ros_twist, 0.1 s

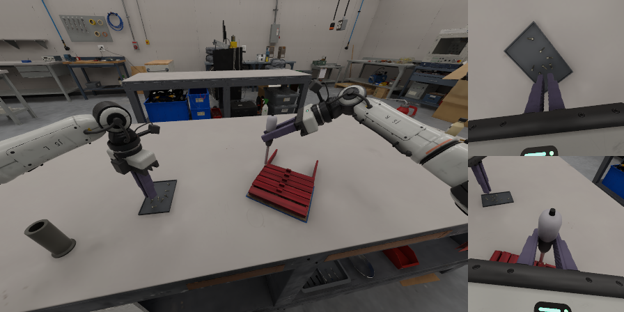R 670 -98 178, 28 78 -57, 94 -34 1, 30. L 493 287 53, 1 -2 -100, -38 -92 1, 9. Base. Camera 158 3 443, 82 3 -57, 4 -100 0

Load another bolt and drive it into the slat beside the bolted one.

right_twist: {linear: {x: 0.000, y: 0.000, z: 0.000}, angular: {x: 0.00, y: 0.00, z: 0.00}}
right_gripper: {position: 0.020}
left_twist: {linear: {x: -0.011, y: 0.034, z: -0.075}, angular: {x: -0.01, y: 0.11, z: 0.30}}
left_gripper: {position: 0.010}
cmd_vel: {linear: {x: 0.000, y: 0.000}, angular: {z: 0.00}}
